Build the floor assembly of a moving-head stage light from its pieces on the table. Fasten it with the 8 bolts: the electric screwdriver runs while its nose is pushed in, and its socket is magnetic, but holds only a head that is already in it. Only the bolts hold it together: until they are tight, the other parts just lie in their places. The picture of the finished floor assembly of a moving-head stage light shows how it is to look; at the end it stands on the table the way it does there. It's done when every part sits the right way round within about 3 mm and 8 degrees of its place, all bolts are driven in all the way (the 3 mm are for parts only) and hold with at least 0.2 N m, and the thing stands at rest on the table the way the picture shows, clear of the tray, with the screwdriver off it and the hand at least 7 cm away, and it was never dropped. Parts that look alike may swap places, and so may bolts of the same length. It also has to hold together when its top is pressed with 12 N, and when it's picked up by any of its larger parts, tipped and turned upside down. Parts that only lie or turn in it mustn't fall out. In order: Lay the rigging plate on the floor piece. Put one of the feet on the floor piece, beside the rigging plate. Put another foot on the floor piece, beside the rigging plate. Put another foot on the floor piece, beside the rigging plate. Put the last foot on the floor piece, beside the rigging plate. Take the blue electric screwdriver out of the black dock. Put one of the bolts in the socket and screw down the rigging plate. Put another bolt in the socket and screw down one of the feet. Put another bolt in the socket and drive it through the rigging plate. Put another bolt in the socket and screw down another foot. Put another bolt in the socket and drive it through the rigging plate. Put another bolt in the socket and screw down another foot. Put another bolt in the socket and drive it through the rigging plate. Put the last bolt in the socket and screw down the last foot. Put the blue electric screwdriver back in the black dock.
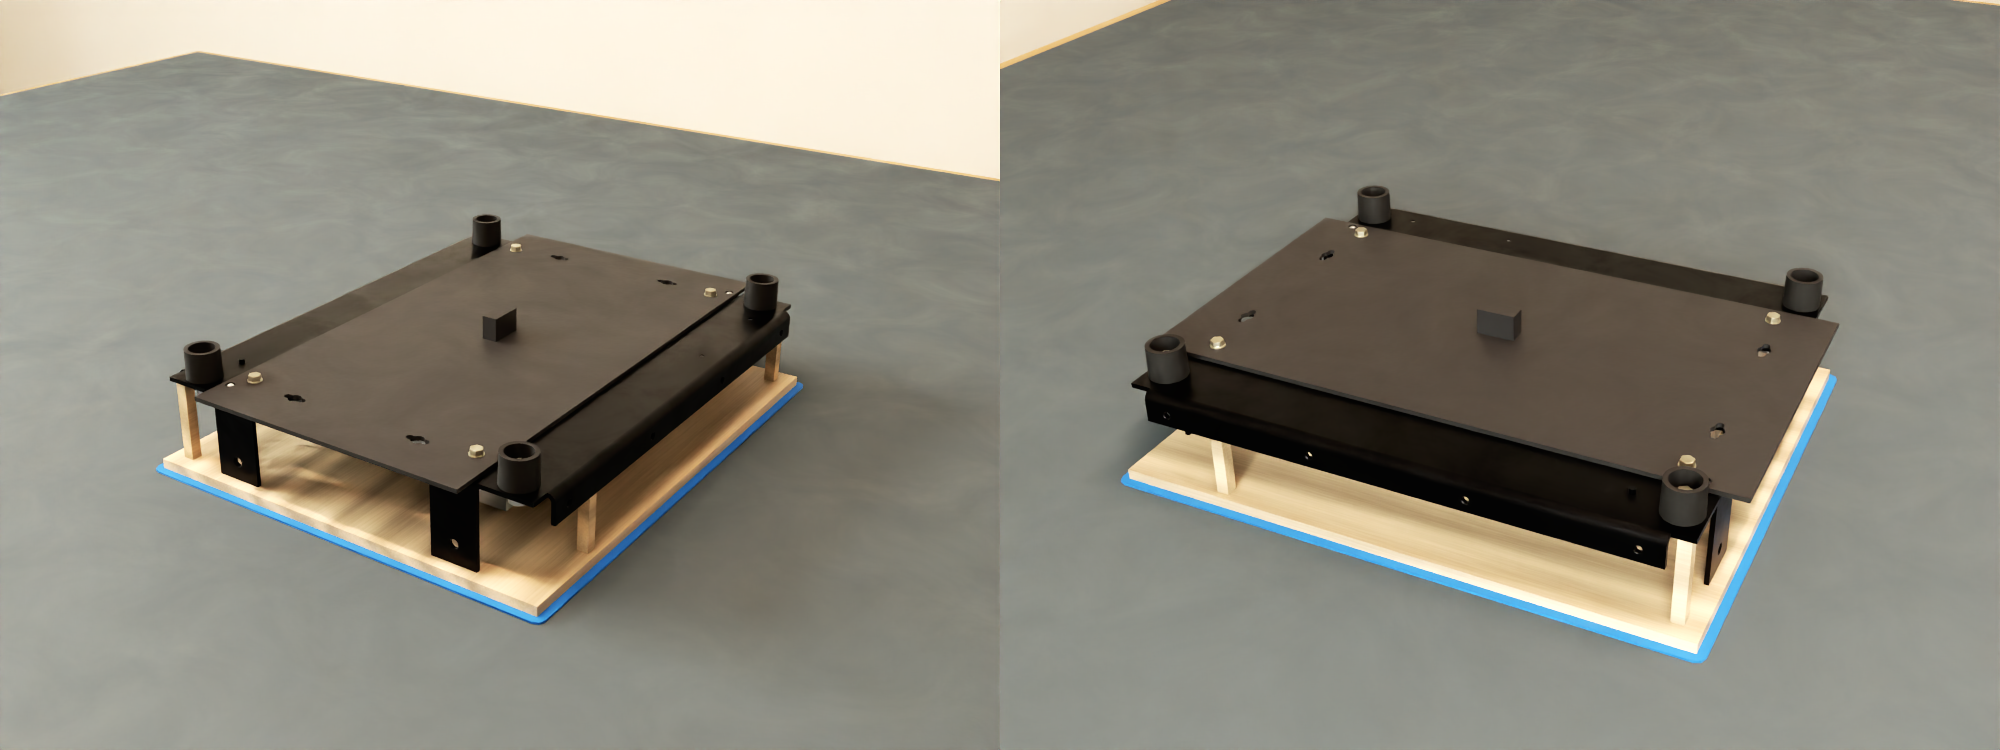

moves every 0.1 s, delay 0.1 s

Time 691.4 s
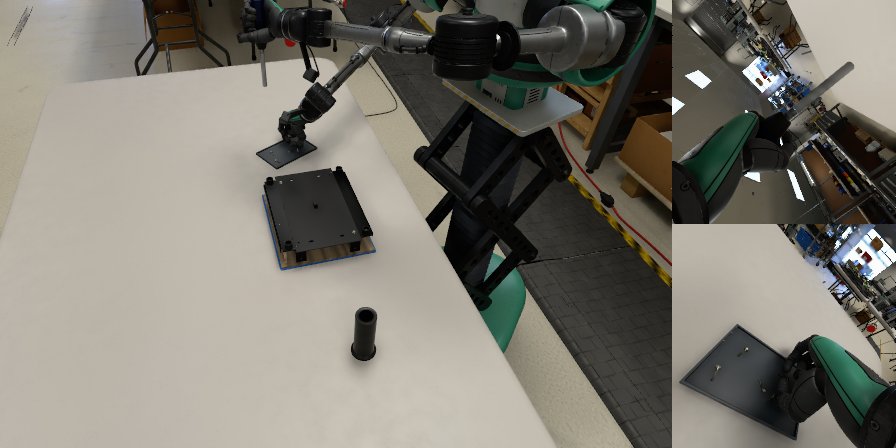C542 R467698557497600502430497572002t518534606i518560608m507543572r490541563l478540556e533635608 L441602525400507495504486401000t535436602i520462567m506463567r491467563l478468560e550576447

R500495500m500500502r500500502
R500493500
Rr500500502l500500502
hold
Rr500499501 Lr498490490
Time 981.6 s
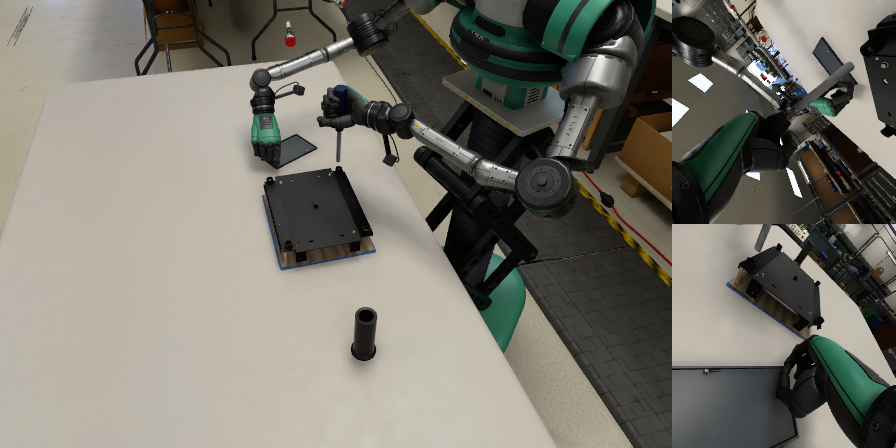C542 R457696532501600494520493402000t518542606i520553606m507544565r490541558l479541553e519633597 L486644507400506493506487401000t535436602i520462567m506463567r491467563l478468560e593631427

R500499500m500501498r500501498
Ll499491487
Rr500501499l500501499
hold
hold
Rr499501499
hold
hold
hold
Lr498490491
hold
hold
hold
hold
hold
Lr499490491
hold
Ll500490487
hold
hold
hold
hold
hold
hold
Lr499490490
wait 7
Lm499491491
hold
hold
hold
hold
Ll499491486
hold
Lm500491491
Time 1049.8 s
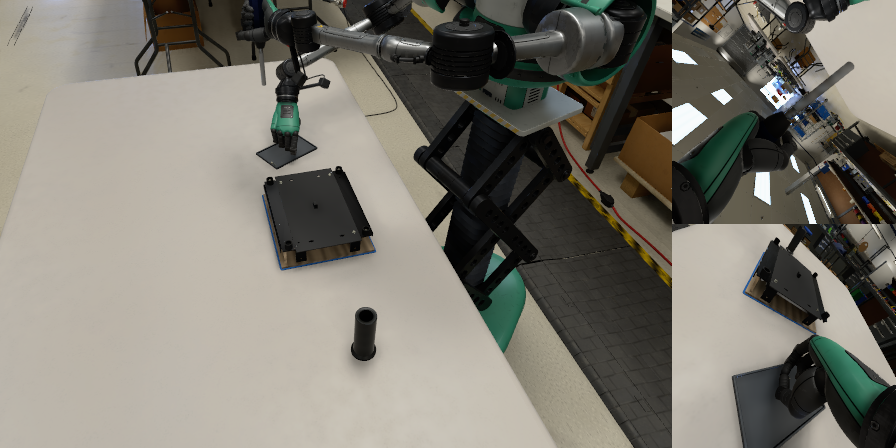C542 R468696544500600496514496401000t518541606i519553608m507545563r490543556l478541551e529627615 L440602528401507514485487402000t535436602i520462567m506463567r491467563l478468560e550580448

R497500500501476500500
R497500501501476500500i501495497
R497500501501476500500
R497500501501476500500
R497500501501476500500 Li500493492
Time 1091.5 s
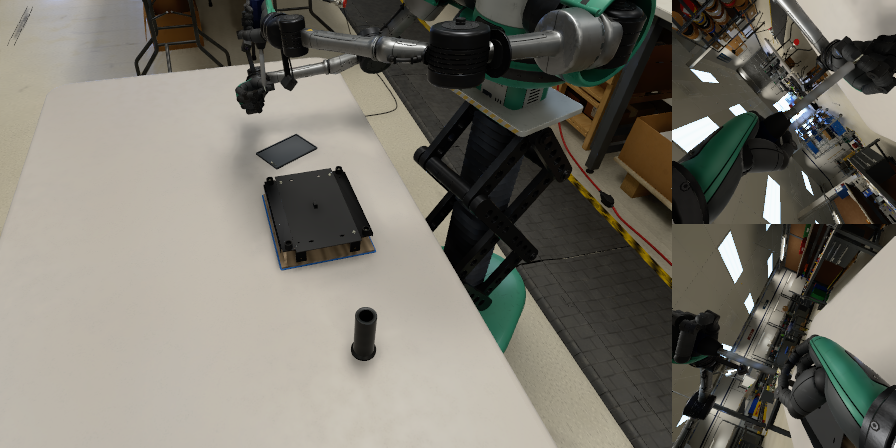C542 R457639525567468433430502429000t519540606i519552608m506545562r490543556l478542551e523640587 L441602531405507531468487406000t535436602i520462567m505463567r491467563l478468560e549581450

hold
hold
hold
hold
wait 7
R500501500i501496497
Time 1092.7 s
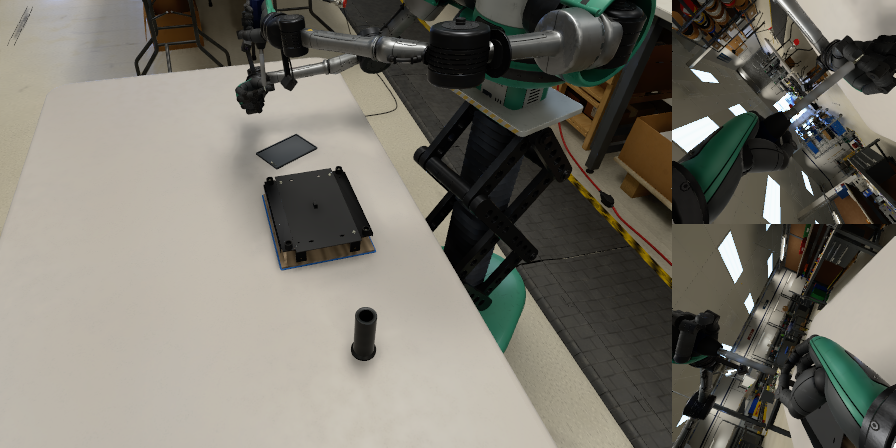C542 R457639525567468433430502429000t518540606i519552608m506545562r490543556l478542551e523640587 L441602531405507531468487406000t535436602i520462567m505463567r491467562l478468560e549581450

Rt500502499i500498499
Rt500499500i500501500
hold
Rt500498500i500502500 Lr498490491l499490487
Rt500497500i500503500
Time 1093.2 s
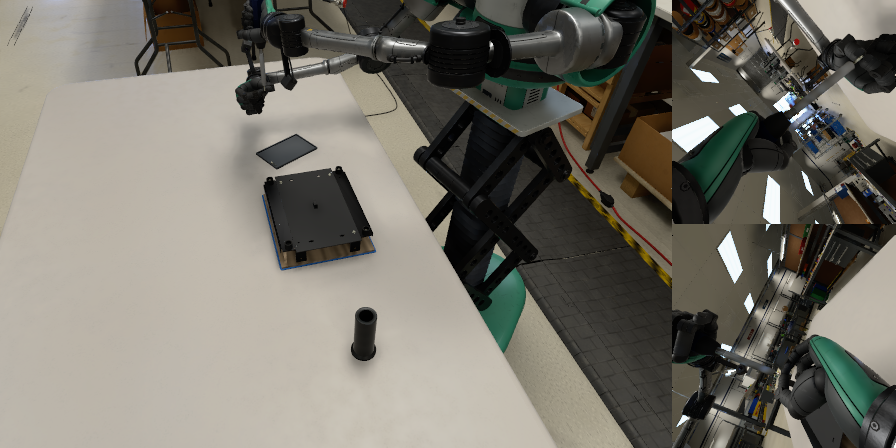C542 R457640525567468433430502429000t518539606i519553608m506545562r490543556l478542551e523640587 L441602531405507531468487406000t535436602i520462567m505463567r491467563l478468560e549580450

Rt500495500i499504500
Ri499505500m500499505r500498503l500498504
Rm500499506r500497504l500499503
Rm500501507r500498506l501498506
Ri500501500m500501505r500499503l501500503
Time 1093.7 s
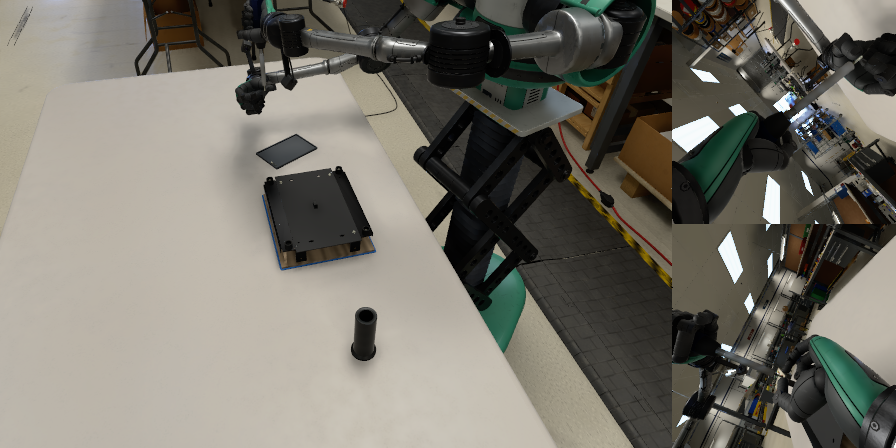C542 R457640525567468433430502429002t518535606i518559608m506544569r490540561l478540555e523640587 L441602531405507531468487406000t535436602i520462567m505463567r490467563l478468560e549581450

R501501500500500501500r500500502l500500503 L501499497
R502504500501500503500m500500502r500500502l500500502 L502499492
R503504499506500507500m500500502 L504503482499499500500r499490491
R505502499511499511500r500500502e499494514 L507509471499498499500
R506499500515499516500m500500502r500500502l500500501 L510516461500497499500
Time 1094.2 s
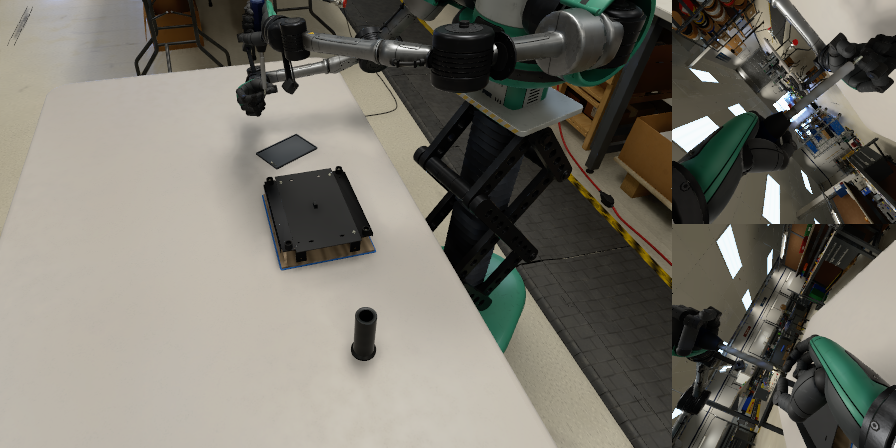C542 R458642525570479431430501429003t518534606i518560608m507545572r490540564l478540558e523639589 L443604524405507530469487406000t535436602i520462567m505463567r490467563l478468560e551581444

R508497500518499519500r500500502 L512520455500496500500
R508496500520499521500m500499501r500500502 L514523454500494500500
R507495500521499522500m500499501l501499501 L514522454500494499500
R507495500521499522500 L513522454500493499500
R507495499520499522500 L512522453500493500500i500493492
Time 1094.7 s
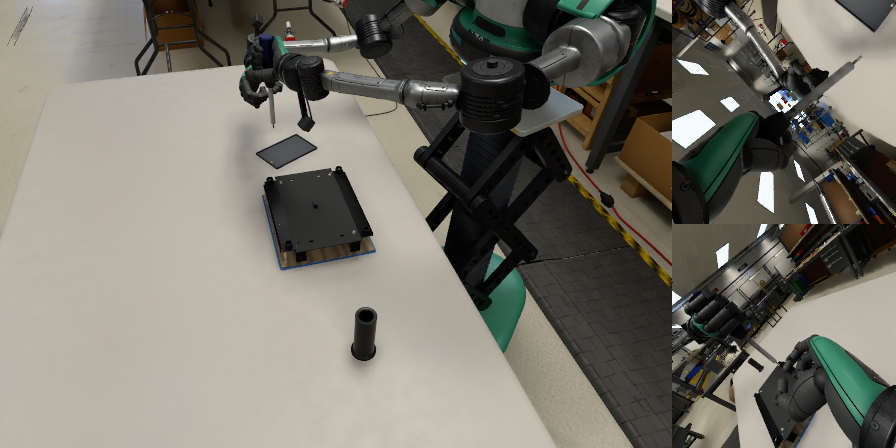C542 R462642525568535436431500427002t518534606i518560608m507544574r490540566l479539559e524634601 L450616498402507519481487403000t535436602i520462567m505463567r490467563l478468560e563589427

R508496499520499522500 L513523453500493500500
R508496498520500522500 L514521453500492499500
R508496498521500522500 L514522453500492499500
R508496498521499522500 L513522454500492500500r499490491
R508496498520499522500 L512524453500493500500
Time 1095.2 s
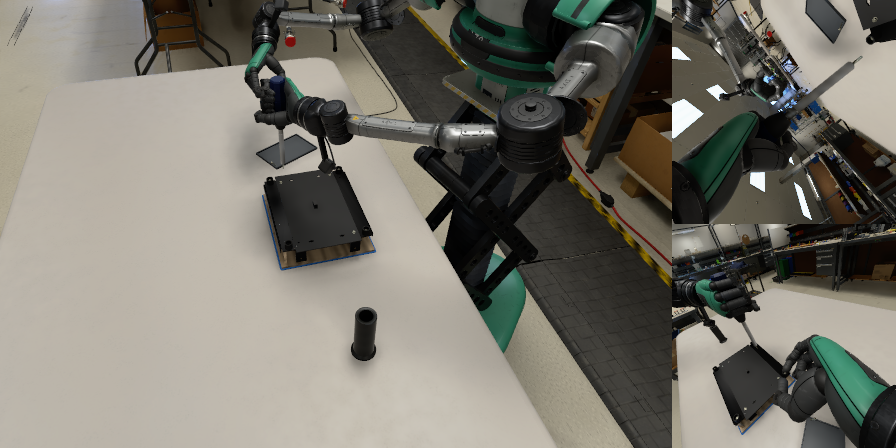C542 R465642525548575455432500427002t518534606i518560608m507544574r490540566l479539560e524626612 L456627475400507506493487401000t535436602i520462567m505463567r490467563l478468560e577599416

R508497497520499521500 L512524452500493500500
R509497496520499521500 L513524452500494499500
R509498496520499522500 L514524454500494499500i501493492
R508499497519499520500 L512523458500495500500
R507499497517499518500 L510523463500496500500
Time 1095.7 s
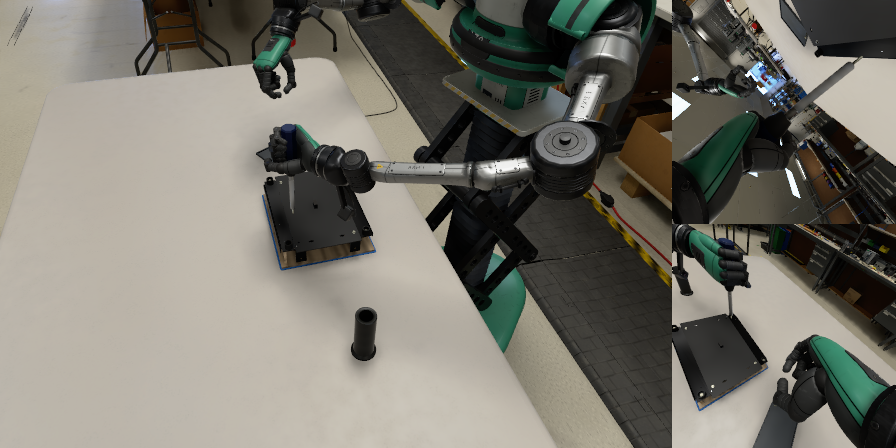C542 R468642525515598487433500426002t518534606i518560608m507544574r490540566l479539560e521616618 L463640451400507496503487401000t535436602i520462567m505463567r491467563l478468560e590607412

R505499498513499514500 L507519475
R504500499508500509500 L504515486
R502500499504500505500 L502509496
L501503500500499499500
R501499500 Ll500490488
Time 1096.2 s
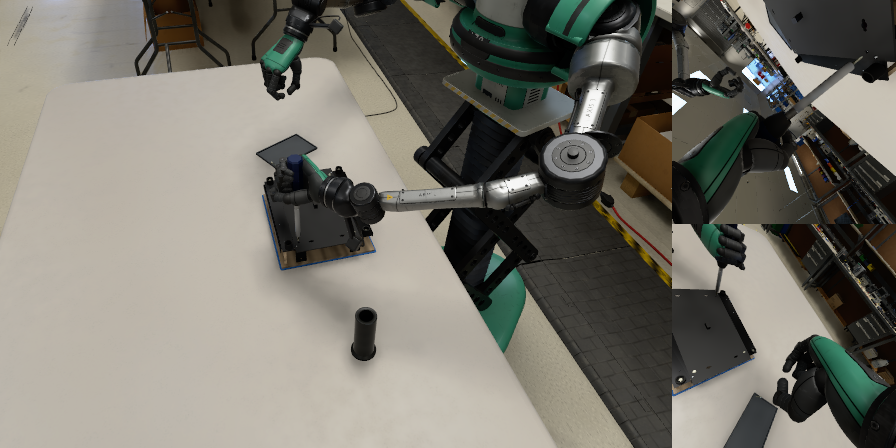C542 R468642524499600500434500425002t518534606i518560608m507544574r490540566l479539560e519615617 L465646444400507494506487401000t535436602i520462567m505463567r491467563l478468560e592610412

L500499500r500490490
hold
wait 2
Lr499490490
hold
hold
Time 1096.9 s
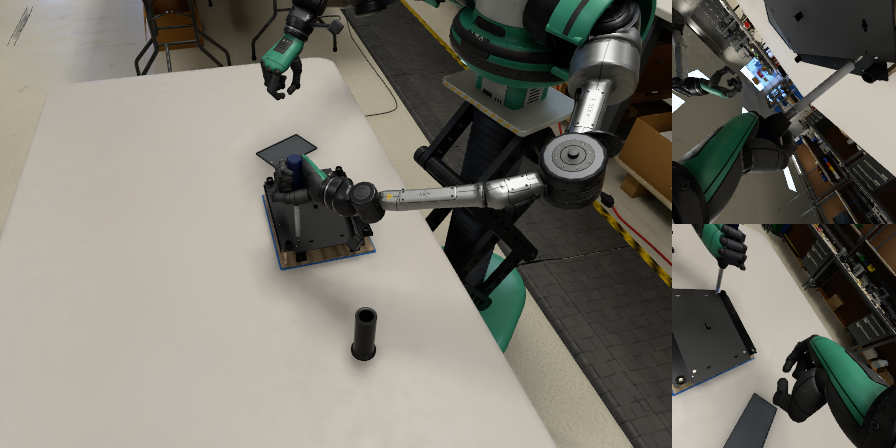C542 R469642524500600500434500425002t518534606i518560608m507544574r490540566l479539560e519615617 L465647443400507493506487401000t535436602i520462567m505463567r491467563l478468560e592610412

hold
hold
Lr498490490
hold
hold
hold
Ll499491487
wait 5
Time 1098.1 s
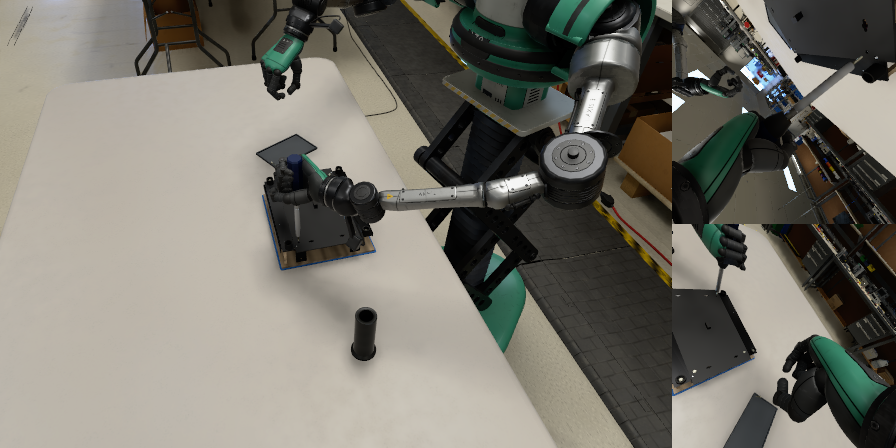C542 R469642524500600500434500425002t518534606i518560608m507544574r490540566l479539560e519615617 L465647443400507493506487401000t535436602i520462567m505463567r490467563l478468560e592610412

hold
hold
hold
hold
hold
Ll500490487
Lr499490491
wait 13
